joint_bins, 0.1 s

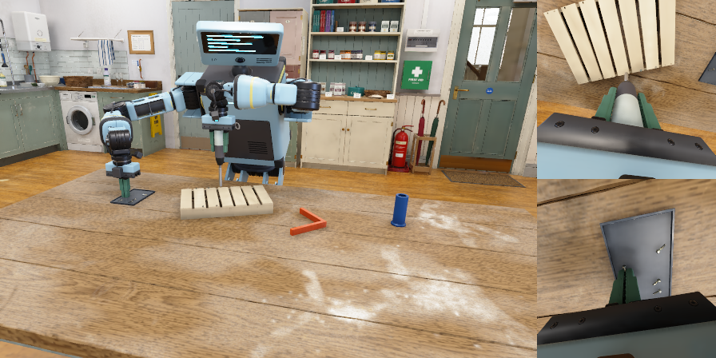R joints 100 54 -83 96 78 -82 38, 523 -325 15, 0 0 -100, -6 100 0, 2. L joints 128 17 -89 107 99 -91 91, 419 15 192, -1 0 -100, 1 -100 0, 35. Torso joints 371. Base. Camera 1623 489 491, -93 -22 -31, -24 97 2

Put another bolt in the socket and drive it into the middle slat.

128 128 128 128 128 128 128 0 128 128 128 128 128 128 128 59 128 128 128 128
